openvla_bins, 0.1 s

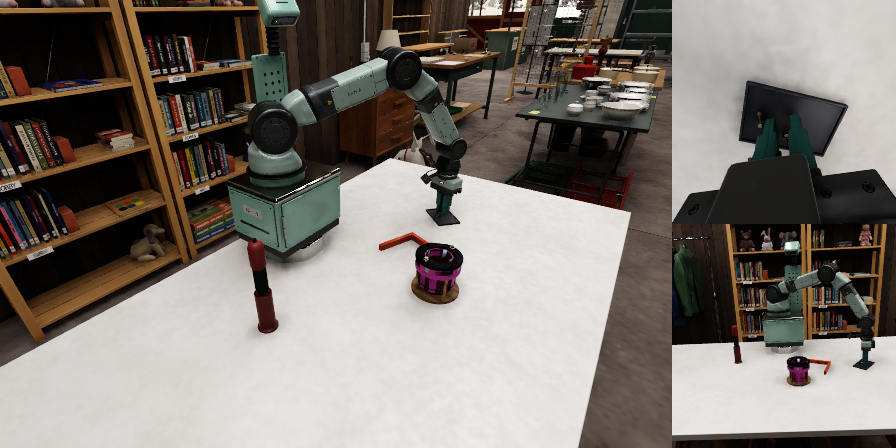R 373 -52 1279, 3 86 50, 57 40 -72, 15. Camera 628, -3 -87 -50

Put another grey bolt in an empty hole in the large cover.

128 130 129 128 128 128 67
